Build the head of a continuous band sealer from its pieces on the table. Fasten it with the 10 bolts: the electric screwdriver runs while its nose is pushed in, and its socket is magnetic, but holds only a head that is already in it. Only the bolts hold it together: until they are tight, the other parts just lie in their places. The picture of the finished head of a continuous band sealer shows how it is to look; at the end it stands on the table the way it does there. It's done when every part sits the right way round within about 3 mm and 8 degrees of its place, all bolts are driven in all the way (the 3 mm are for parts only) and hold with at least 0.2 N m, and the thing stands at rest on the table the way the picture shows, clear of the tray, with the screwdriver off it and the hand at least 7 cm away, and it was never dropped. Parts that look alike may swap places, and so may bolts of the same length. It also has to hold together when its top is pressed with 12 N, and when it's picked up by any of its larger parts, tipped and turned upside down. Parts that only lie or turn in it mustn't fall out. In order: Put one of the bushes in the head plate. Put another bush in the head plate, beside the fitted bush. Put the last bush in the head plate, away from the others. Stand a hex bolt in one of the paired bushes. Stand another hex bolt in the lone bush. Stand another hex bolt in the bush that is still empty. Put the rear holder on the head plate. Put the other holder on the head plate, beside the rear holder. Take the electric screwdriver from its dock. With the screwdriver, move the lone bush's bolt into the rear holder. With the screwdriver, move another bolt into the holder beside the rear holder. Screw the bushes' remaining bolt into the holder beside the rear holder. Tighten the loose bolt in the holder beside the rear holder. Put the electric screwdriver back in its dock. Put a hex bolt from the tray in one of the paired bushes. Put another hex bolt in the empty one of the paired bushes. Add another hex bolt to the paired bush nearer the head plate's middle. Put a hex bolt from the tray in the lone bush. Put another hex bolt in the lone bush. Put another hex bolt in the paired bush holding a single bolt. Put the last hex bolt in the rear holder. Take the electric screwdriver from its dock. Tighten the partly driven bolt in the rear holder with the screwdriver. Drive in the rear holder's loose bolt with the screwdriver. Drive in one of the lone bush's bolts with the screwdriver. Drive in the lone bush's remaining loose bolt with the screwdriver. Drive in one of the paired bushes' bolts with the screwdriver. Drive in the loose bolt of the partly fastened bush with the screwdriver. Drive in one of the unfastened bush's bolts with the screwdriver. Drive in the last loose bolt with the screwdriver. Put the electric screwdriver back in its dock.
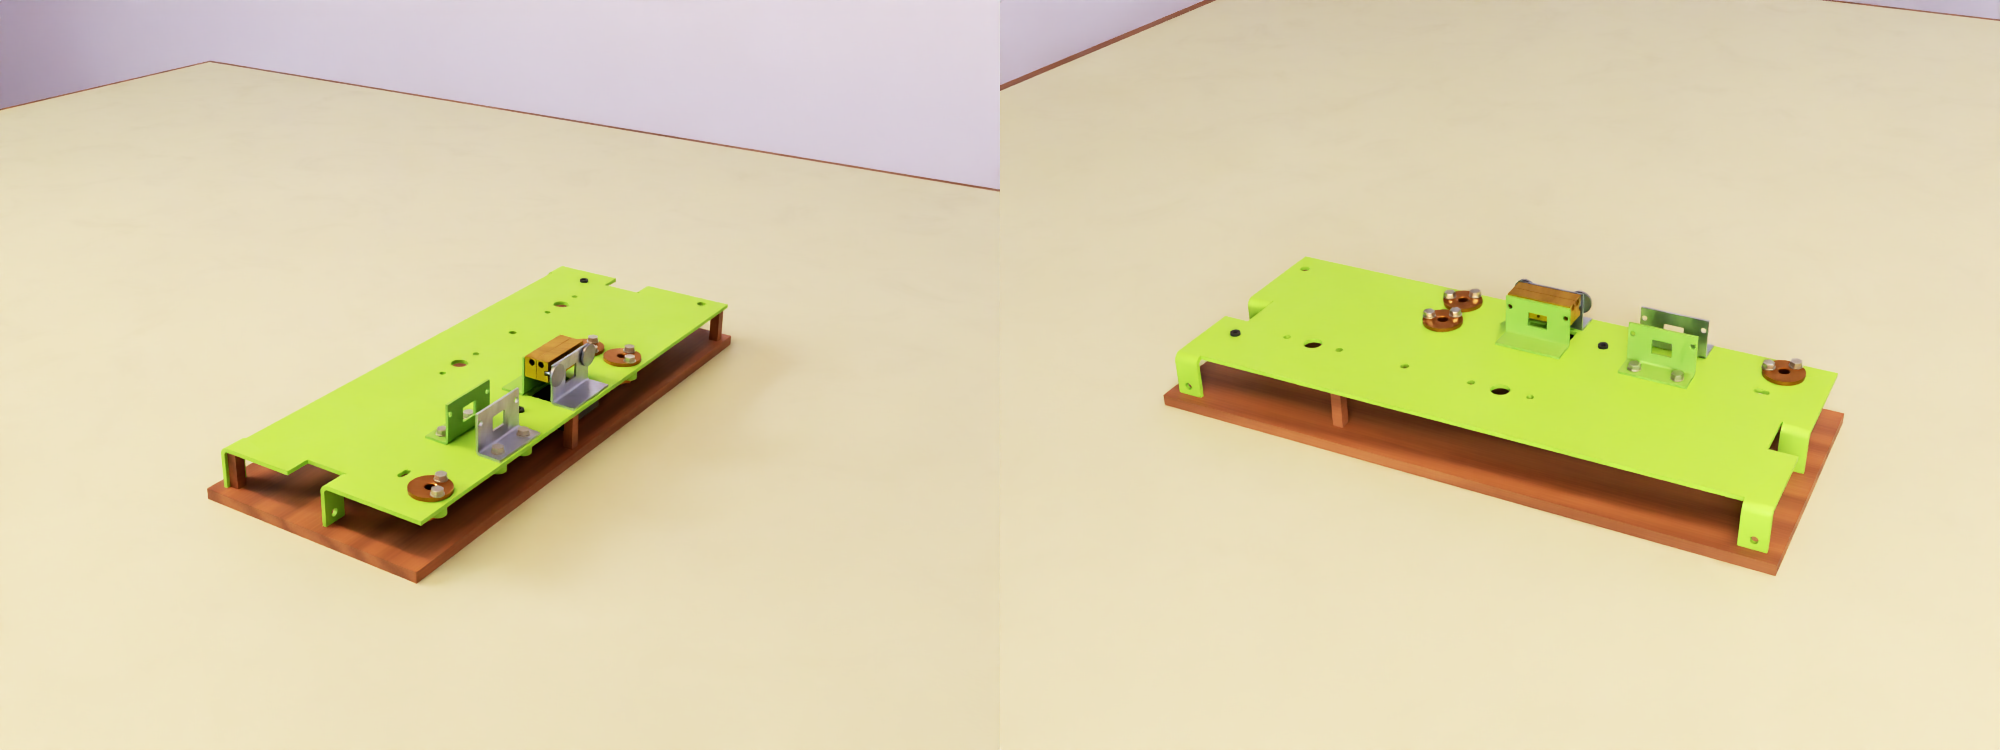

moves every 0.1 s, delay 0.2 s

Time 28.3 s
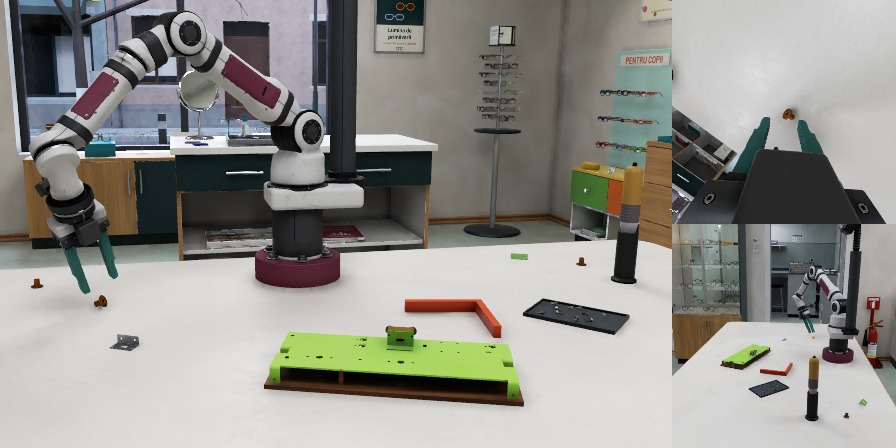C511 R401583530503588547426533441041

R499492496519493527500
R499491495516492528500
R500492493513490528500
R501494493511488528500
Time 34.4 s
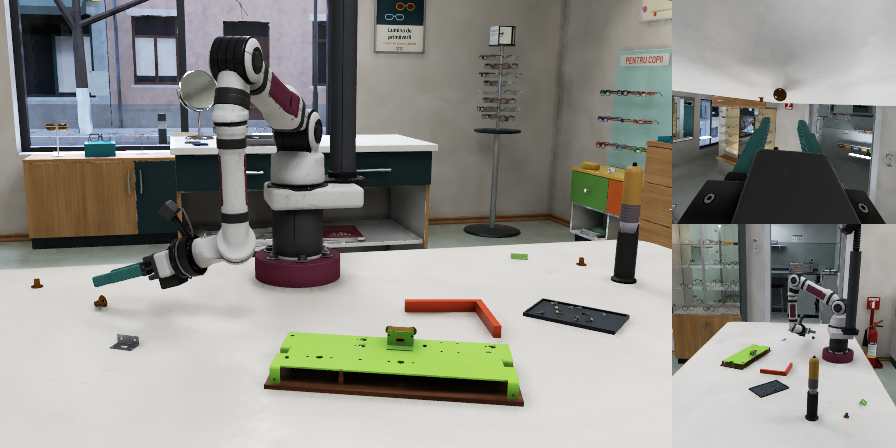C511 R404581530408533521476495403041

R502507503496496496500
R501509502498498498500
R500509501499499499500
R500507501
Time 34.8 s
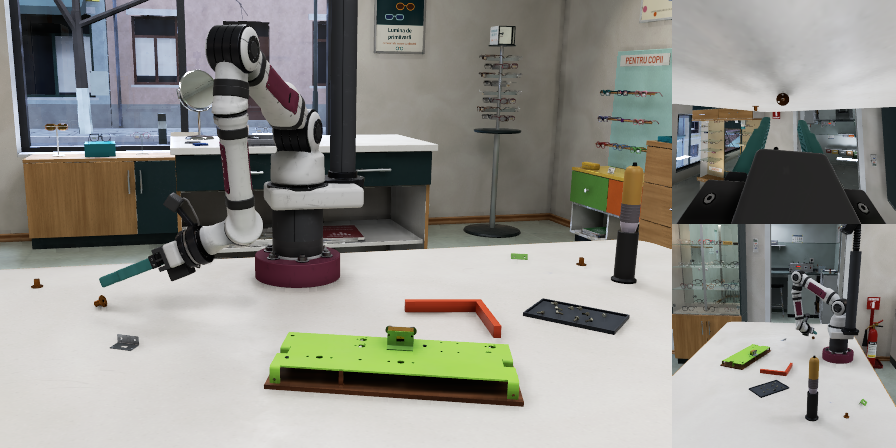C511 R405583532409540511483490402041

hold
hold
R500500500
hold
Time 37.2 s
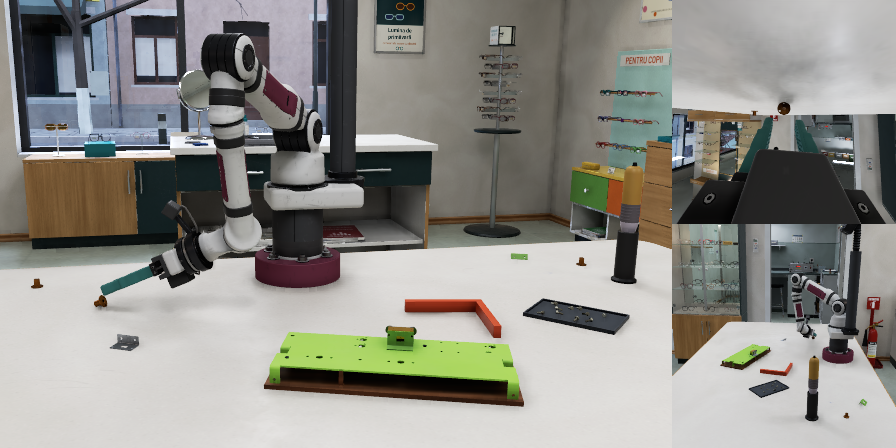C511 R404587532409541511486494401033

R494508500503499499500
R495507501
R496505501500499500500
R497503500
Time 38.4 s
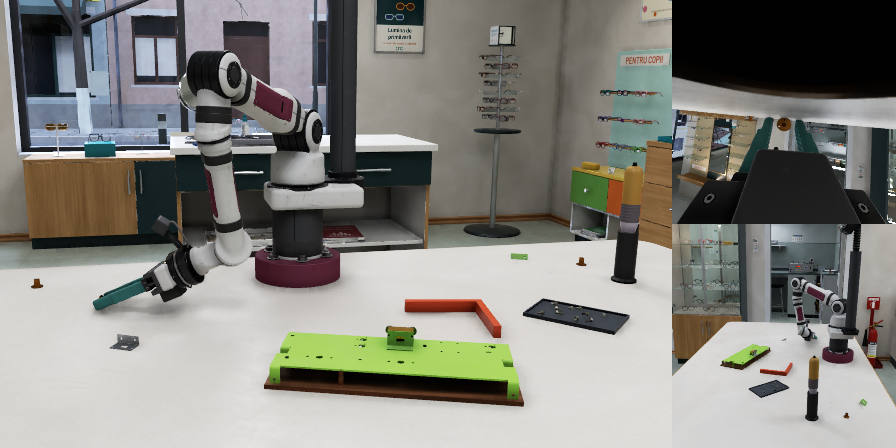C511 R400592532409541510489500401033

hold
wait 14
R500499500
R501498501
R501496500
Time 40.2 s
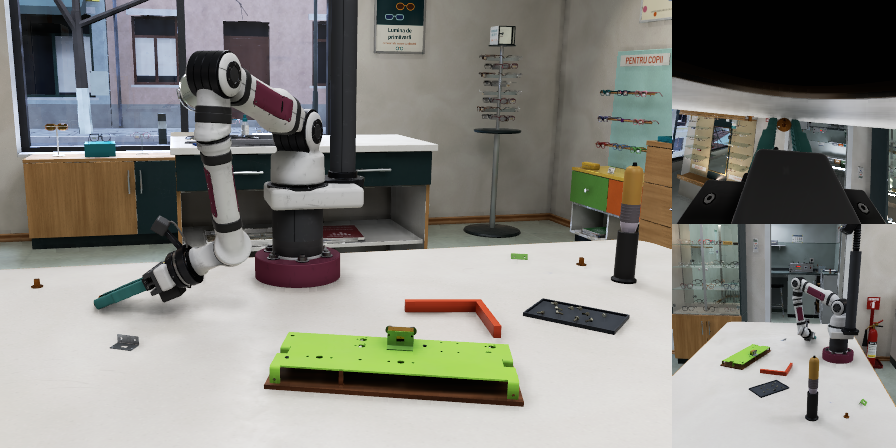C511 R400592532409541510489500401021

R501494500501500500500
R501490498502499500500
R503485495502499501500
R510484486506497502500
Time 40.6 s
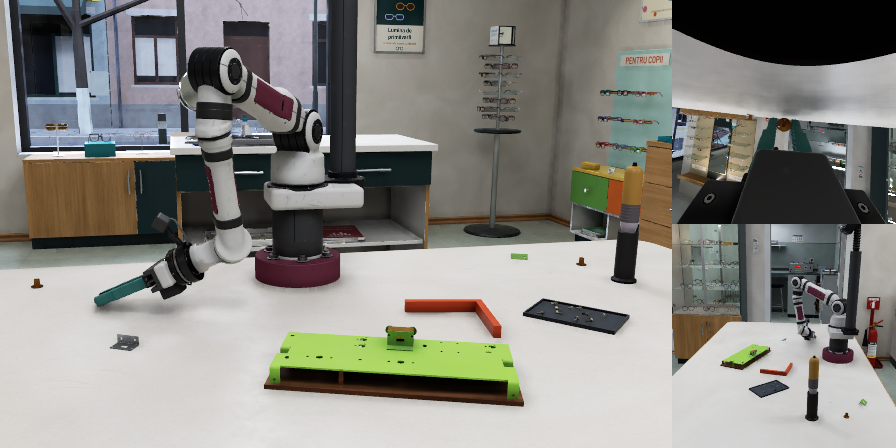C511 R401590532409541510489501401021

R519484476512494503500
R527486468516492504500
R532488464516492504500
R536489463515494502500
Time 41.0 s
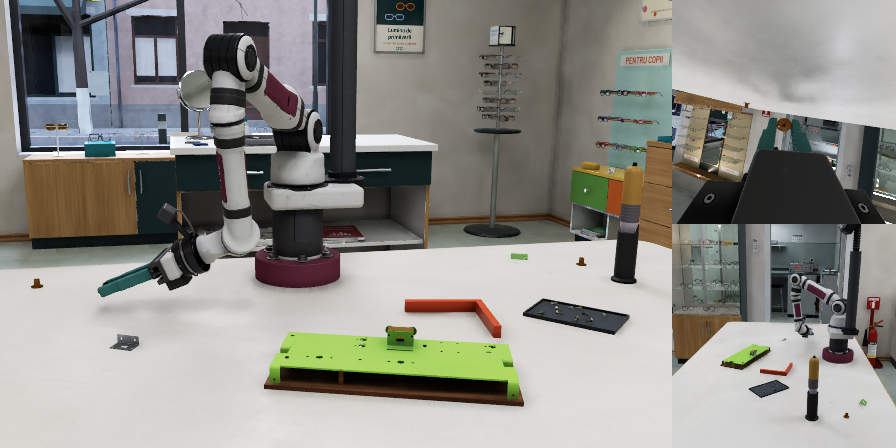C511 R406584525408537509495513401021

R538490463513496500500
R540491465511497498500
R542493468510498496500
R544494470509499494500
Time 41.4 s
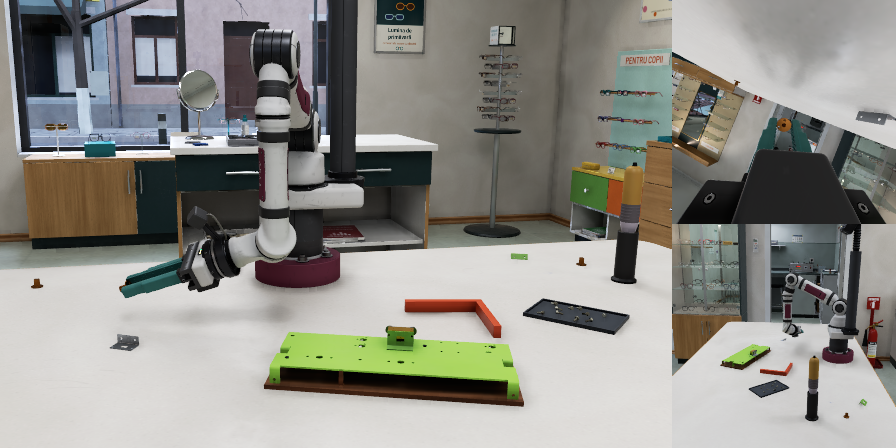C511 R419580512406533509502531405021

R545496470508500491500
R546496471507501488500
R546496472506501486500
R547496473506500484500
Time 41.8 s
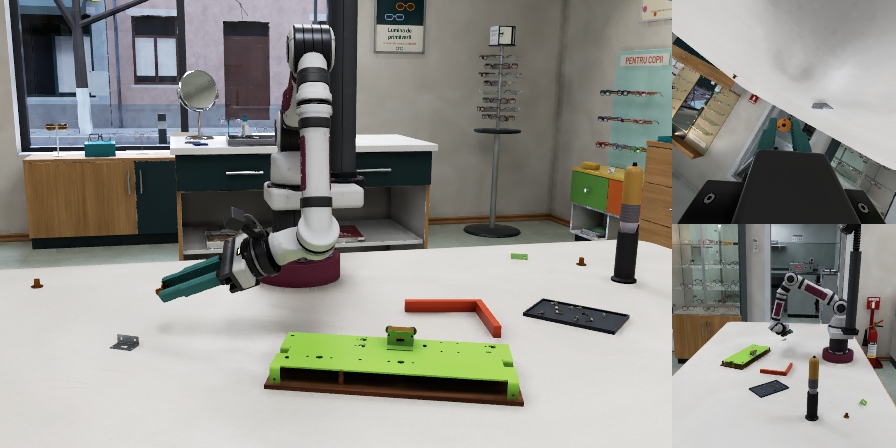C511 R440577498410541513507545411021

R548498473507498482500
R550500475507497480500
R551501477507496479500
R552502479506495478500
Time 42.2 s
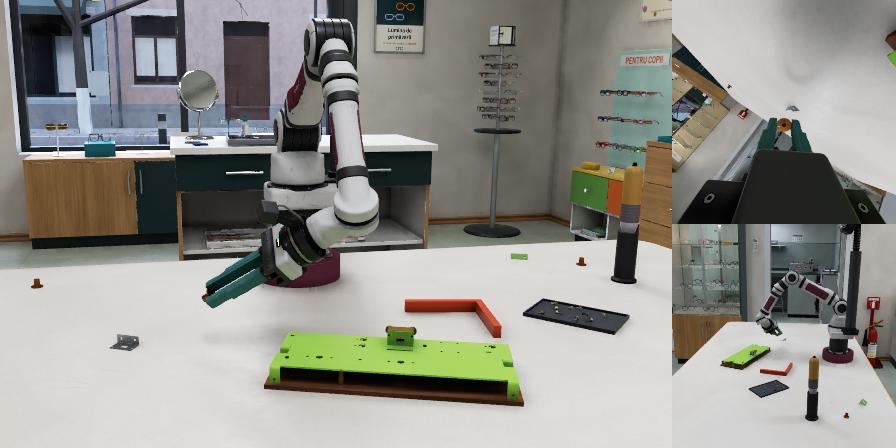C511 R460575487421558518518550416021

R552503481506494477500
R551504482507492477500
R552504483507490477500
R552505486506489476500
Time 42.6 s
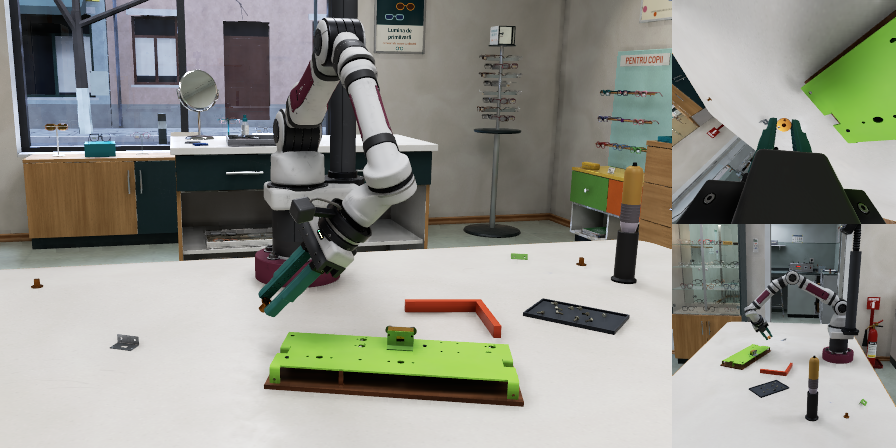C511 R482576479440578519540550423021

R551505490506488476500
R542506492505490480500
R531509493503492486500
R519511495501495491500
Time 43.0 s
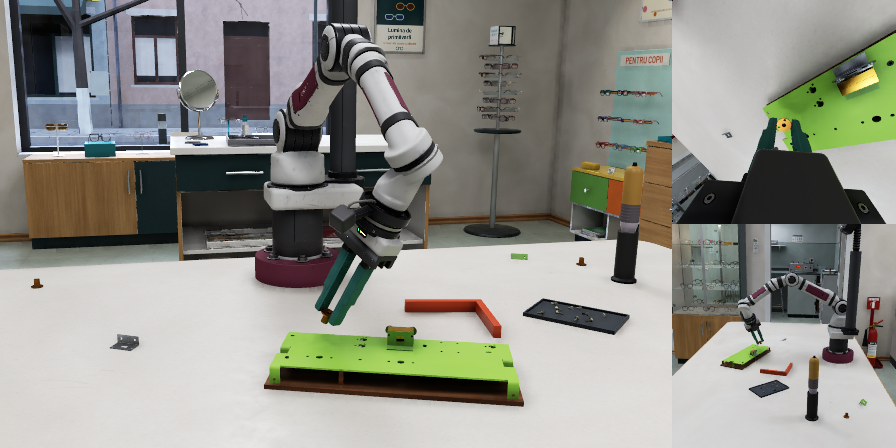C511 R503578474464591520566540436021

R510511497501498495500
R504510499500499497500
R501507499
R500504499500500499500
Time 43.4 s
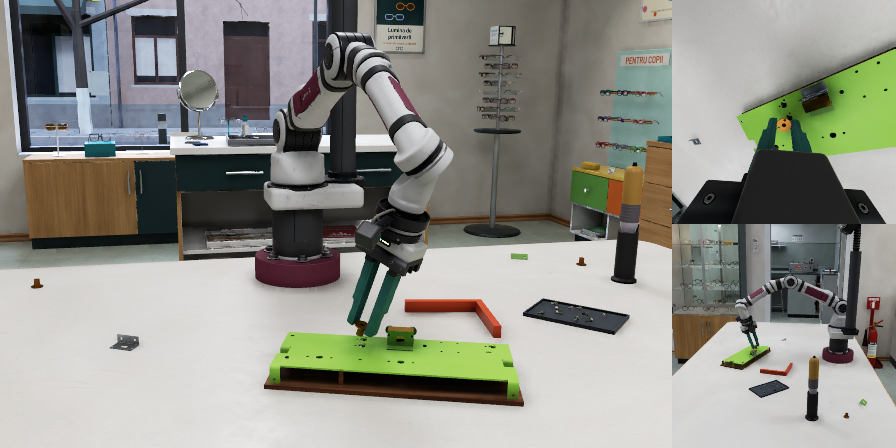C511 R510582472473594521574534442021

hold
hold
hold
hold
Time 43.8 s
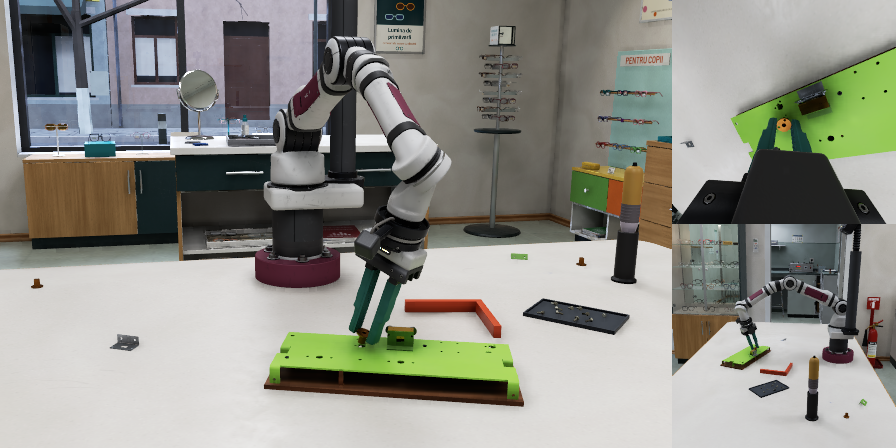C511 R511583472474595520574533442021

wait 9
R500500500501498500500
R500500500501496500500
R499501500501495500500
hold
R500502500
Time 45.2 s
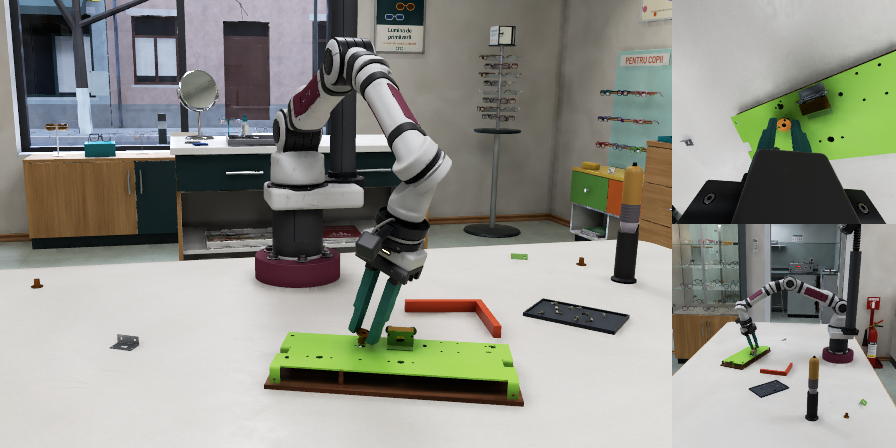C511 R511584472474594520576533445021

R500502500
R500502500
R500502499
R500502499
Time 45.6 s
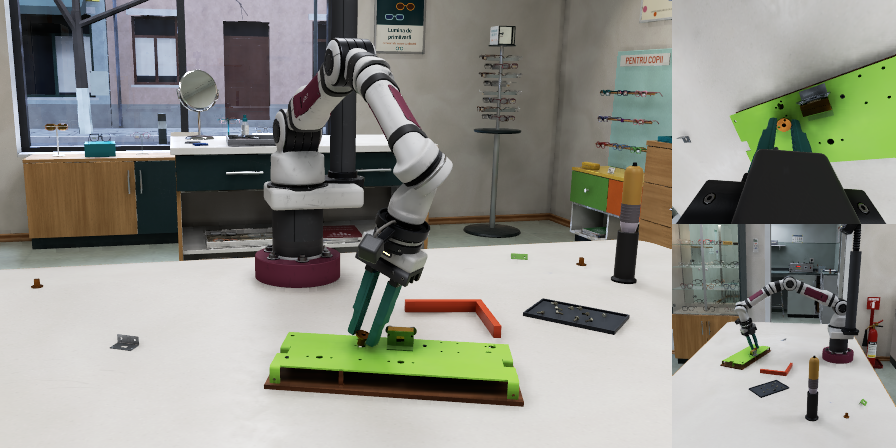C511 R510584472473594520577533446021

R501501499
R501501499499499499500
R501501498498499498500
R500501499497500495500
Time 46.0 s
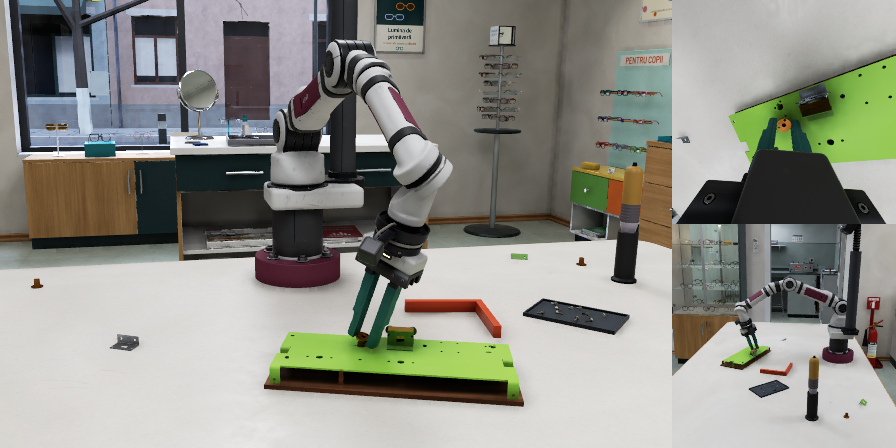C511 R511585471473594520577533446021

R500500500495500493500
R501500500493500492500
R501500500493500492500
R500500501494500491500
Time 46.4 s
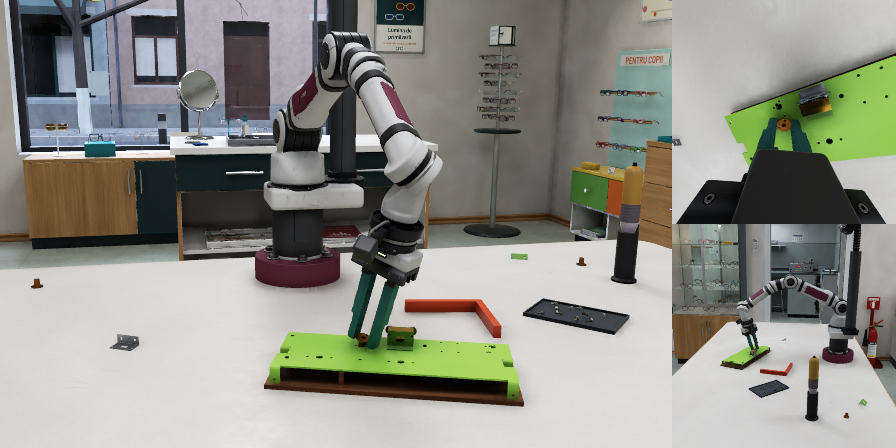C511 R510585471481597515580524445021

R500500501494500491500
R499501501494500492500
R499501501496500494500
R499501501497500496500
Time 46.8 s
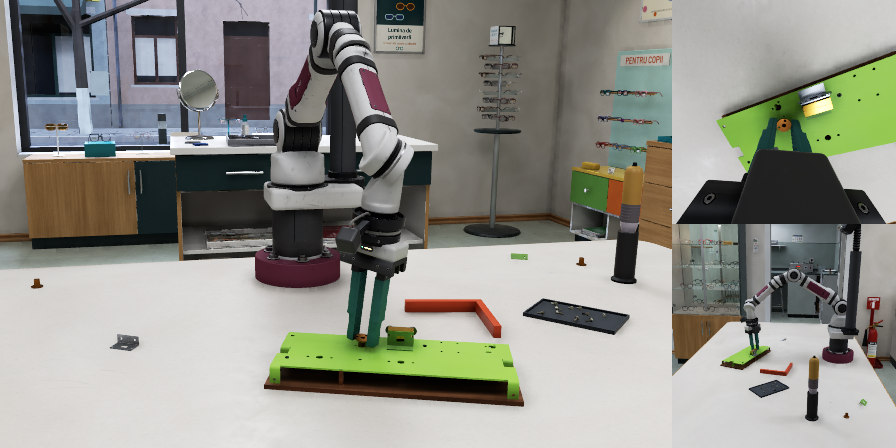C511 R510585472493600505582508444021

R499501500498500497500
hold
R499500500
hold
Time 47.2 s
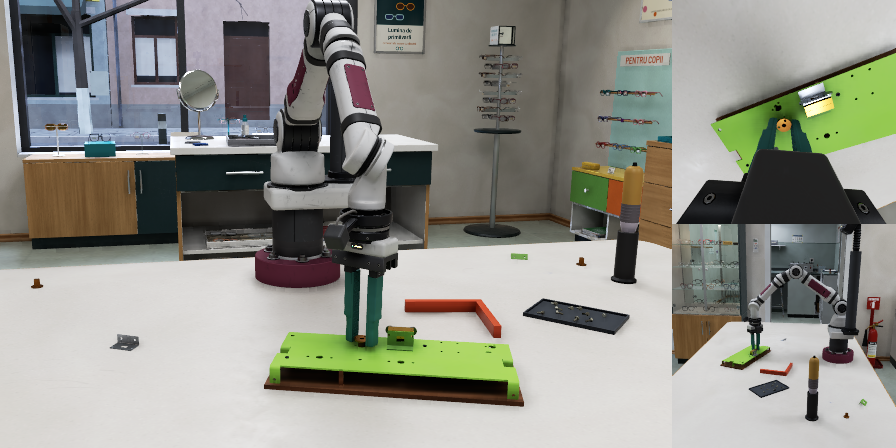C511 R510586472499600500582501443021

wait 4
R499500501
R499501501
R499502501
R499503501
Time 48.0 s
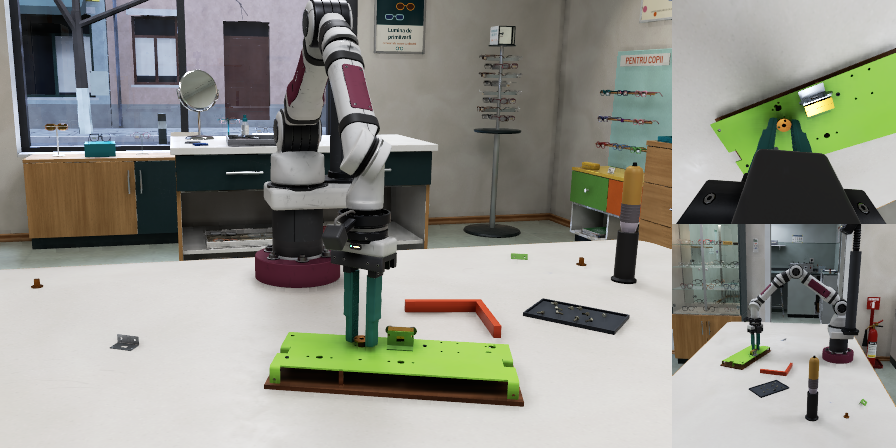C511 R510586472500600500582500443021

R499502501500500500514
R499501501500500500506
hold
hold
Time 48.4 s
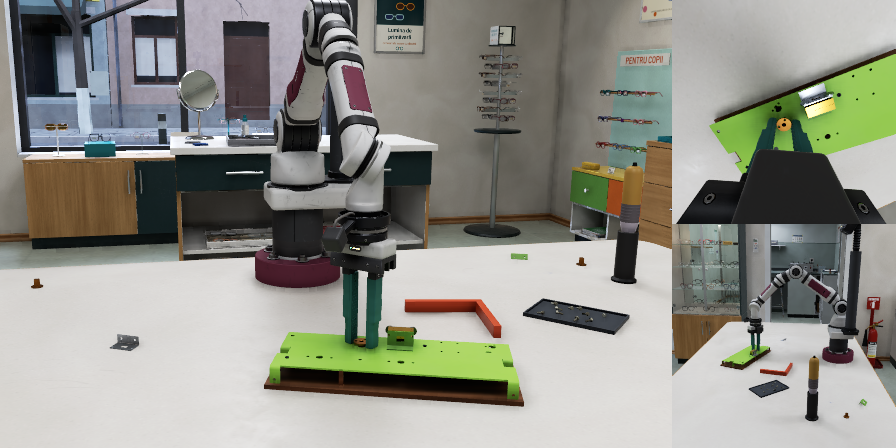C511 R510587472500600500583500444035

hold
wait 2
R500499500
R500497500
R501495500
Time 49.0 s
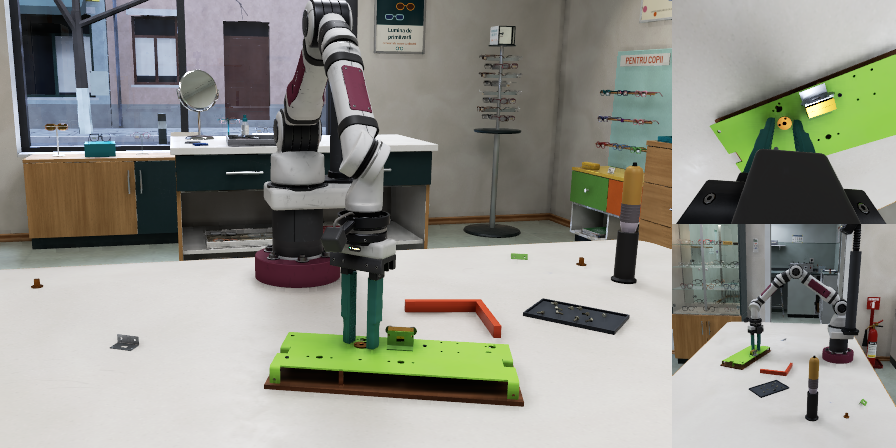C511 R510587472500600500582500443027

R501494501
R501492500
R500491500
R500492500
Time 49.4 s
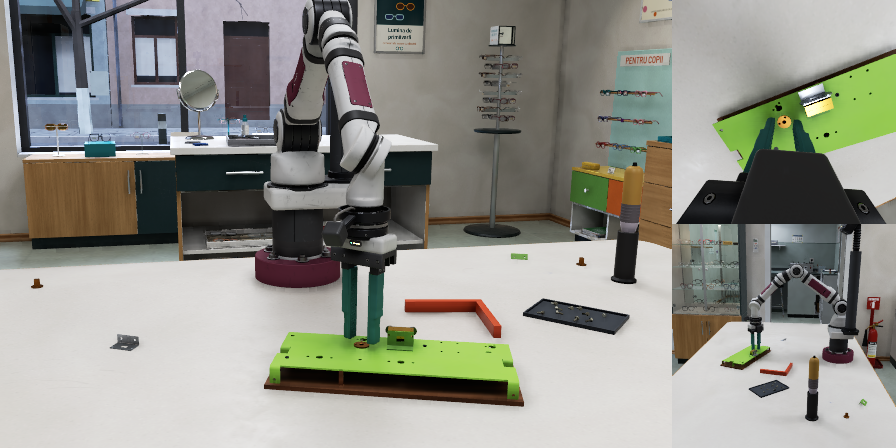C511 R510584472500600500582500443027

R500494500
R500496500
R500497500
hold
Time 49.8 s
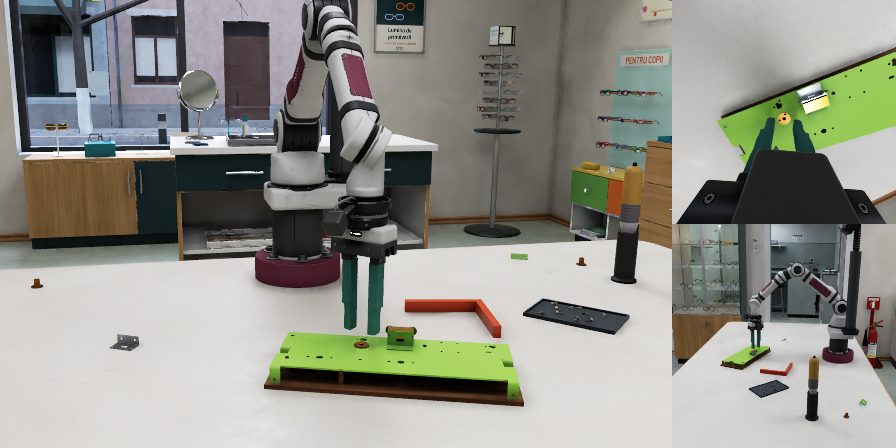C511 R510581472500600500582500443027

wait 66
R500500500500500500517
R498497499500501500500
R494494499501503500500
R489492499501505500500
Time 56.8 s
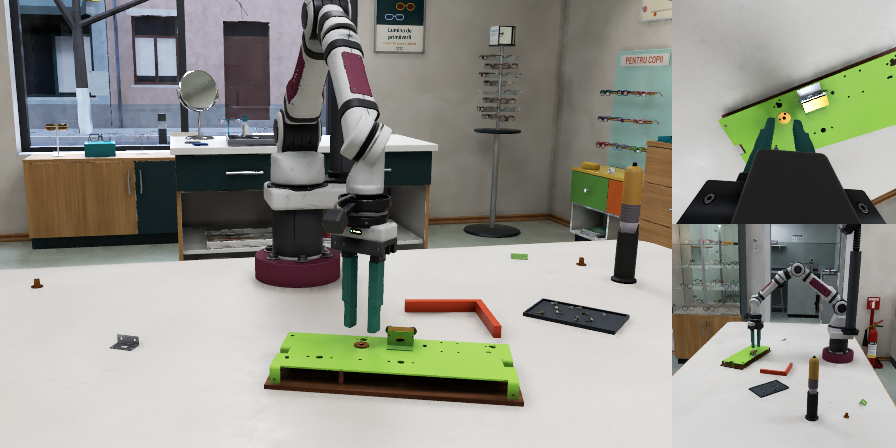C511 R510581472500600500582500443027

R484492498501507499500
R477493499501510499500
R469495500501513498500
R460495501501517498500
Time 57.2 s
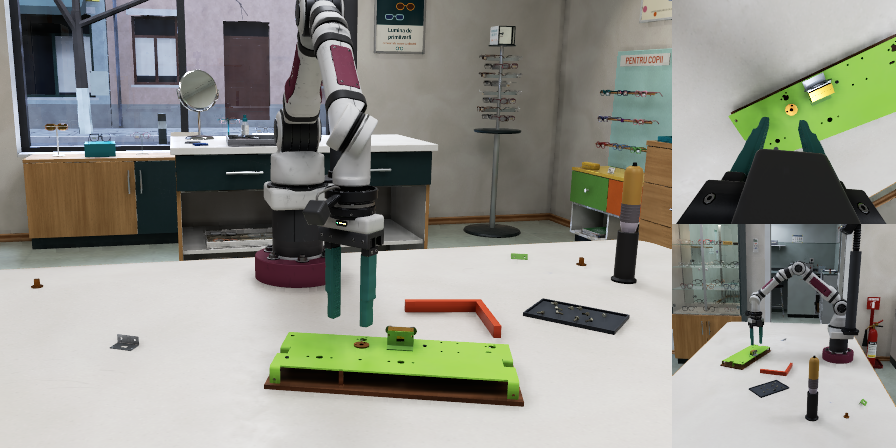C511 R503577471501600501576500435044

R452495503501520497500
R448496504501522497500
R448498505501522497500
R448498507502523498500
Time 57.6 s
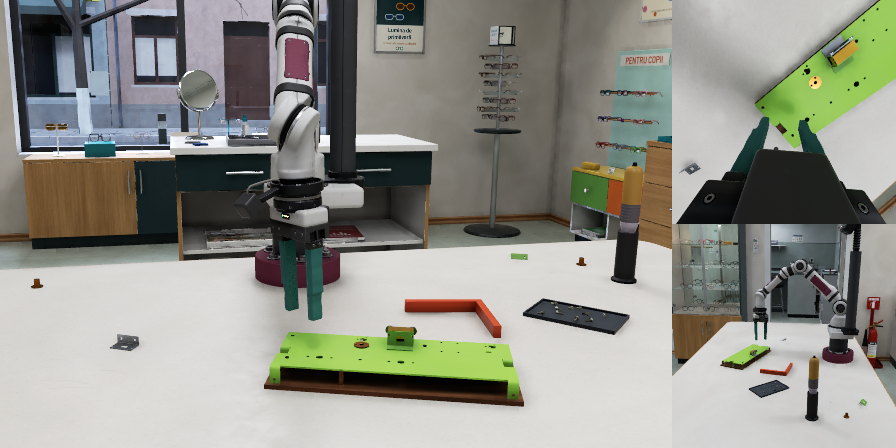C511 R485575472506600501556497417044

R447497509502523498500
R445496512501523498500
R445496515501523497500
R446497516501523497500
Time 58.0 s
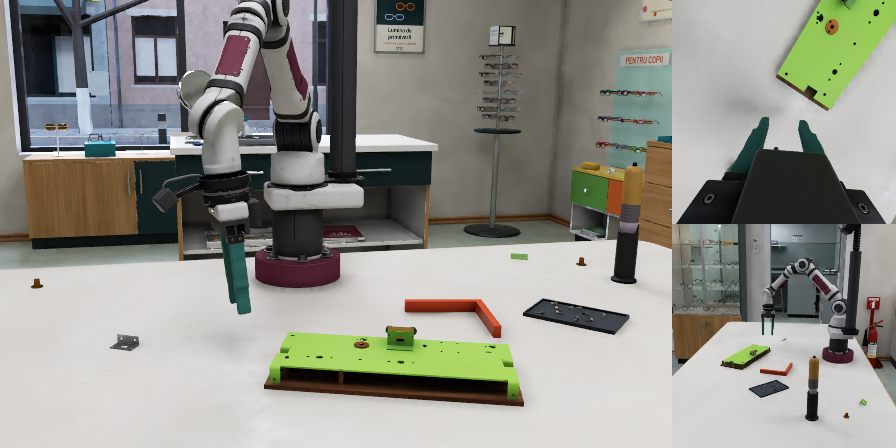C511 R463574476512599500525497403044

R448499517500523498500
R451499519500523498500
R453499520500523498500
R454499523500522497500
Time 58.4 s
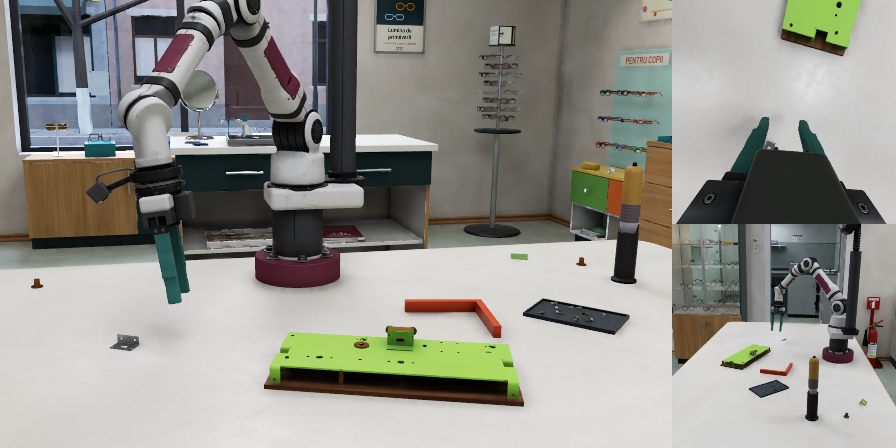C511 R441573483516599495492496400044

R453500527500522497500
R453501530500523498500
R455501530500523498500
R457499530499522498500
